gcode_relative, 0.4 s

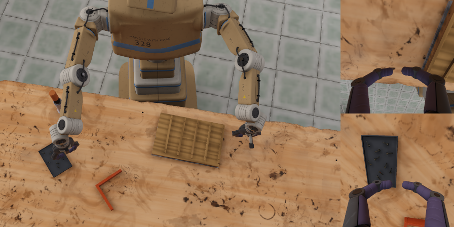R 556 -424 51, 6 -10 -99, -52 85 -11, 19, tips 0 -18 130, 0 18 131. L 510 382 63, -7 1 -100, -3 -100 0, 17, tips 0 17 130, 0 -16 130. Base. Camera 1046 -23 1742, -36 4 -93, 5 100 2

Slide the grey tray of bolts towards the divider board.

T1 G91 G1 X-15.0 Y-15.3 Z-26.2 A0.0 B0.0 C0.0 S19.3
